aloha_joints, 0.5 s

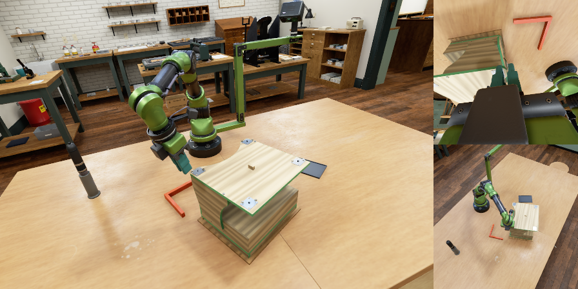R joints 22 34 -9 66 -24 115 -3, 425 -174 983, -12 26 -96, -91 -41 0, 12. Camera 957 -238 1350, -83 26 -50, 35 93 -9
[0.384, 0.594, -0.151, 1.156, -0.411, 2.001, -0.054, 0.13]

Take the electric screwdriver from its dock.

[0.432, 0.365, -0.264, 1.485, -0.356, 1.633, 0.098, 0.61]
